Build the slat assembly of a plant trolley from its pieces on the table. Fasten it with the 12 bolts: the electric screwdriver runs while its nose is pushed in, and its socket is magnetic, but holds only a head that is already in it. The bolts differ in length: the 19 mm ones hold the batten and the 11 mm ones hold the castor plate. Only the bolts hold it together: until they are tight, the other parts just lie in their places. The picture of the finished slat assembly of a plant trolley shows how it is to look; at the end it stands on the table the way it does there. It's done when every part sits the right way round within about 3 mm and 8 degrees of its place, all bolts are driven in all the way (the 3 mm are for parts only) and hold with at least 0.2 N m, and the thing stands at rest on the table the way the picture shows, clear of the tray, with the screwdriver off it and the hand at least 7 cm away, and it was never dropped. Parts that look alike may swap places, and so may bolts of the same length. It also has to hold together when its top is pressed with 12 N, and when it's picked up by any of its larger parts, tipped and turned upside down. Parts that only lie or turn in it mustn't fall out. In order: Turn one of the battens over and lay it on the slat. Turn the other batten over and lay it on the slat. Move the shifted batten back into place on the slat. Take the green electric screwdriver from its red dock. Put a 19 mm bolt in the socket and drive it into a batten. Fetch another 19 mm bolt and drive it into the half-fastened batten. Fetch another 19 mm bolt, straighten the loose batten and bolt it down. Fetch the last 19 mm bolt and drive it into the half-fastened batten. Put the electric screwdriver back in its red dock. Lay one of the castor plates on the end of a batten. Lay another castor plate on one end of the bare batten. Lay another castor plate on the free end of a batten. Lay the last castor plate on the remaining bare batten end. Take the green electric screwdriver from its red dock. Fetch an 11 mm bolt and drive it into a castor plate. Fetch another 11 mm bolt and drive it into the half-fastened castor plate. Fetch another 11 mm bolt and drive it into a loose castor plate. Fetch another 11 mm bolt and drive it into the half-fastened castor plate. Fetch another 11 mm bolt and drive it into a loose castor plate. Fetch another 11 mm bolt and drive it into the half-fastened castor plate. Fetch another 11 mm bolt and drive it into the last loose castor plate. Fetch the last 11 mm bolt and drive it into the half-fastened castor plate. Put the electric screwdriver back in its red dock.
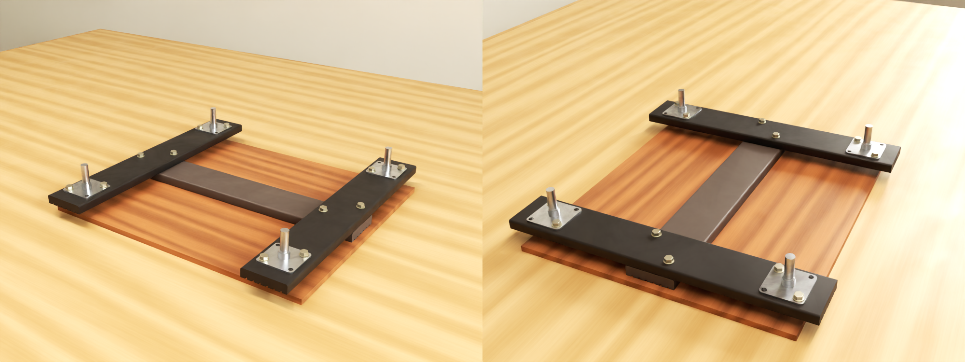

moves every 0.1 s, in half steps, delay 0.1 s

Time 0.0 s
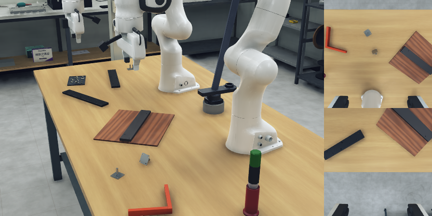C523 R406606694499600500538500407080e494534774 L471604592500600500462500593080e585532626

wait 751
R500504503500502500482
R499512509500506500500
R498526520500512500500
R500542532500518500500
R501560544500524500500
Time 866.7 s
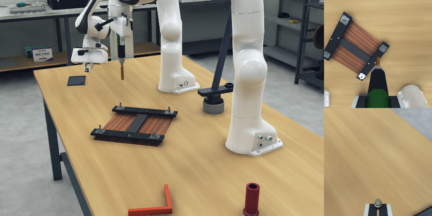C523 R400671781487583446405505530003e477538790 L450611698498600499462500593030e551536633

R537484399468478507500 L411458508
R540484398467478506500 L429480507
R541484397466478503500 L455508505
R541484397466478503500 L479524505
R541484397466478500500 L493524503
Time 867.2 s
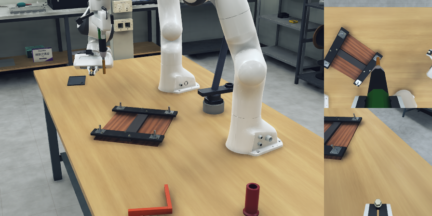C523 R410666754496564423400504508003e480537787 L432606700498600499462500593030e534545635

R541484397465476498500 L499512502
R540484398465476498500
R541482399465476498500
R541482399465476495500
R541482399465476495500
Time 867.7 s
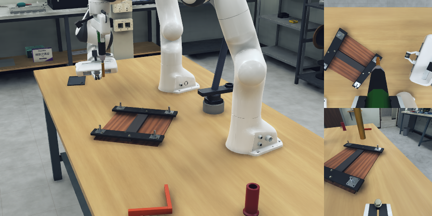C523 R421662727516537409401504485003e474539783 L431609700498600500462500593030e533546635

R540484401463476496500
R536484410466478496500
R530488423470482494500e452532491
R520490443478488497500
R512494465484494499500
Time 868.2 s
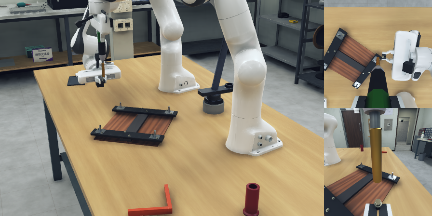C523 R430658703536509407407501464003e463546779 L431609700498600500462500593030e533545635

R505496482
hold
hold
R500502500500498500500
hold
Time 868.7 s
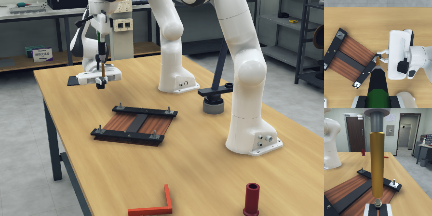C523 R432657700537505407407499463003e460549778 L431609700498600500462500593030e533545635

R500500500
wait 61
L501504498
L501512496
L501514496
L500510497
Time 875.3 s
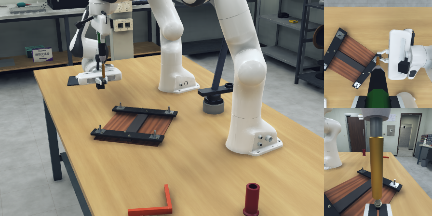C523 R432657700538505407407499462003e460549778 L432610700498600500462500593030e533545635

L500506500
L499504502
hold
L500502503
L499502504
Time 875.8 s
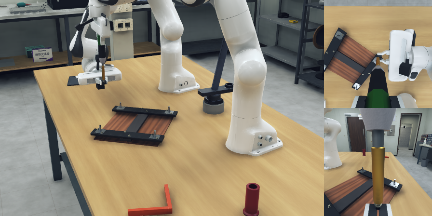C523 R432657700538505407407499462003e460549778 L431612700498600500462499593030e533546635

hold
L498502503
R500498500 L499502502500500500500
hold
hold
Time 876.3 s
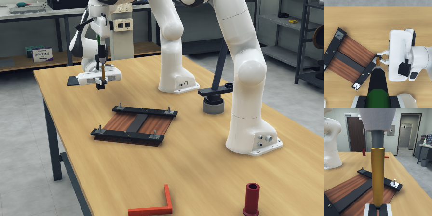C523 R432657700538505407407499462003e460549778 L431612700498600499462500593030e532546635

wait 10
R500498500502500501500
R500498500506500502500
R499498502509500504500 L500504497
R499498502511500505500
R499498502514500505500 L502506497
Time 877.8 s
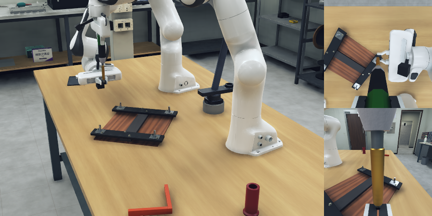C523 R431657700538509408407499462003e462547778 L431612700498600499463500593030e532546635

R500498500514500505500 L501508498
R500498500509500504500 L501510498
L500512500
L500512500
L500512500
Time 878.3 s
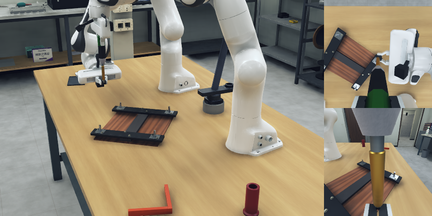C523 R431658700537519409407500462003e466545777 L431613700498600500462500593030e532546635

L500510500
hold
R499496502500500500500 L500506500
L500500500
L500498500
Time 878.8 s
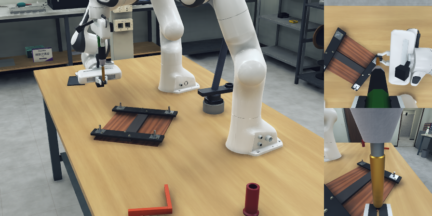C523 R431658700537519409407500463003e466545777 L431614700498600499462500593030e532546635

hold
hold
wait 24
R500500500500500500515
R500500500500500500513
hold
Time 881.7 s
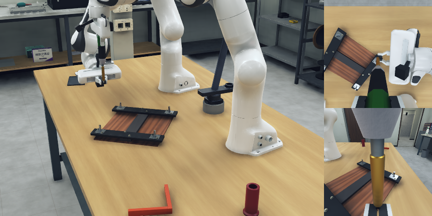C523 R431658700537519409407499463003e466545777 L431613700498600499462500593030e532546635

hold
hold
R497498508 L500492500
R495496518 L499486502
R485494538 L502484501
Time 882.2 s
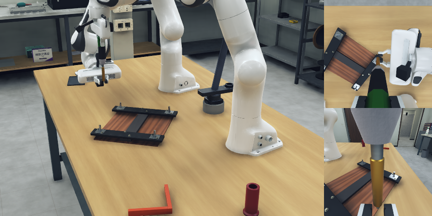C523 R431657701537519409407499463016e466544777 L431613700498600499462500593030e532546635

R477492557503502500500 L504488501
R469500576514508500500 L517508500
R464512587528514502500 L532534500
R459520593537520504500 L547556499
R457522597539524503500 L556566497
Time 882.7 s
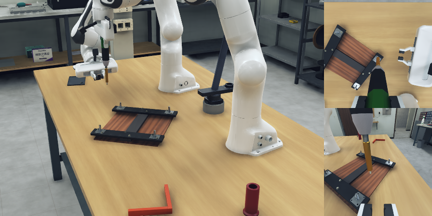C523 R423658720529532410405503470016e471541782 L436617700498600499462500593030e535544635

R458524598542526503500 L557570499
R458526598542526503500 L554570499
R458526598540526501500 L542562500
R458526598540526501493 L526554501
R458524598542526500500 L513540499
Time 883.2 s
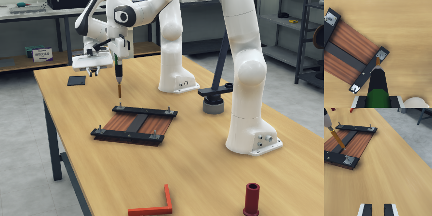C523 R412664747508563423400508497016e479537785 L449635700498600499462500593030e540541634

R458524598541526497500 L506528499
R458524598539524496500 L500512500
R458526598539524493500
R460526599540524491500
R460524599540524491500
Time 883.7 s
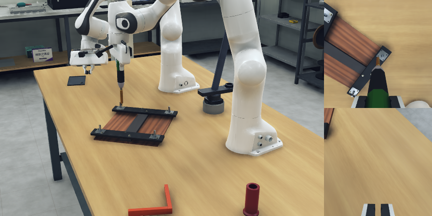C523 R401670773497586450403509523008e478537787 L450641700498600499462500593030e539542635

R460524599539526490500
R458522598540526489500
R460522599541524490500
R461522597539524493500
R466530584533522494500
